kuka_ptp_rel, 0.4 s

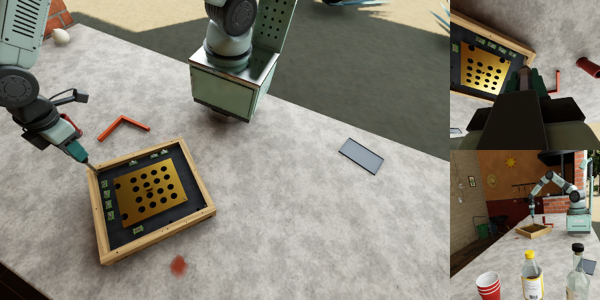R joints 31 47 18 90 -18 46 -4, 511 -211 178, 0 0 -100, -3 -100 0, 29. Camera 604 231 644, -51 -19 -84, -44 89 6

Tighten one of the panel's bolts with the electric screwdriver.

PTP_REL {A1 0.02, A2 0.40, A3 -0.05, A4 -0.51, A5 -0.03, A6 0.11, A7 -0.15}
GRIP(0.0)
